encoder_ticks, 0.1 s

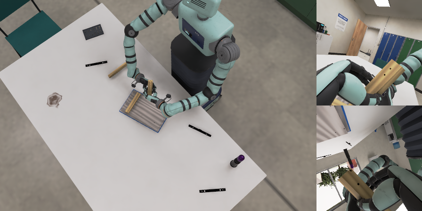R joints 70 29 -118 65 -105 -86 120, 460 21 173, 50 80 35, -81 57 -15, 23, tips 13 21 104, 18 56 105, 4 57 105. L joints 28 13 -10 82 116 -84 21, 456 21 211, -48 -81 -34, -82 56 -16, 24, tips 13 -20 104, 18 -56 105, 4 -57 105. Torso joints 311. Base. Camera 829 668 1909, -19 -29 -94, -76 64 -5
2849,2373,709,2786,857,1072,3414,23,13,21,104,18,56,105,4,57,105,2361,2198,1934,2977,3373,1094,2288,24,13,-20,104,18,-56,105,4,-57,105,311,0,0,2048

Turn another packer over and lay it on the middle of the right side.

2847,2373,709,2785,856,1070,3416,8,13,23,103,18,54,105,4,55,104,2361,2198,1934,2977,3373,1094,2288,9,13,-25,103,18,-52,104,4,-54,104,311,0,0,2048
